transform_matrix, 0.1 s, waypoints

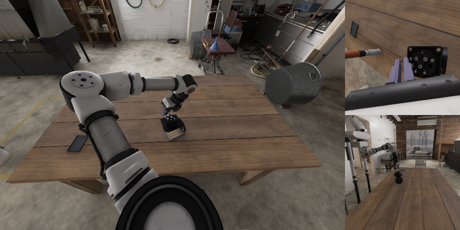R 713 15 969, 9 47 -88, 56 -75 -35, 8. Base. Camera 249 -4 1469, 67 -3 -75, -5 -100 0
matrix: 0.820 0.564 0.093 0.713 0.462 -0.750 0.474 0.015 0.338 -0.346 -0.875 0.969; gripper: 0.008
base: 0.000 0.000 0.000

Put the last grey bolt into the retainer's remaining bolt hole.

matrix: 0.871 0.413 0.266 0.692 0.232 -0.823 0.519 -0.029 0.433 -0.390 -0.813 0.969; gripper: 0.000
